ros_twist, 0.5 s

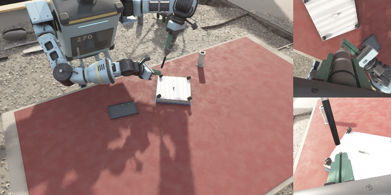R 507 226 122, 1 88 -48, 100 0 1, 2. L 505 289 279, 1 -30 -95, 42 -86 28, 36. Base. Camera 1362 -310 909, -63 34 -70, 47 88 1

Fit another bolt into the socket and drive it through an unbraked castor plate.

right_twist: {linear: {x: -0.001, y: 0.011, z: 0.025}, angular: {x: 0.00, y: 0.00, z: 0.00}}
right_gripper: {position: 0.000}
left_twist: {linear: {x: 0.000, y: 0.000, z: 0.000}, angular: {x: 0.00, y: 0.00, z: 0.00}}
left_gripper: {position: 0.001}
cmd_vel: {linear: {x: 0.000, y: 0.000}, angular: {z: 0.000}}
